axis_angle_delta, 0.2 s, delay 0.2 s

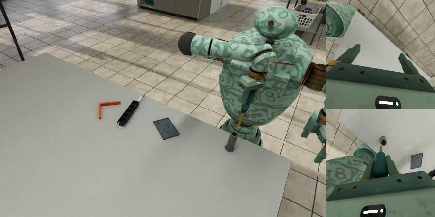R 330 20 298, 0 0 -100, 82 -57 0, 32. L 430 288 274, 0 0 -100, 89 46 0, 110. Base. Camera 1174 129 866, -65 -42 -63, -56 83 3

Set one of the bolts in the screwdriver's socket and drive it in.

right position: 0.0 0.0 0.1; rotation: 1.00 0.02 0.03 0.1; gripper: 2.2
left position: 0.0 0.0 0.0; rotation: 0.99 -0.09 0.05 0.1
base: 0.0 -6.1 0.1
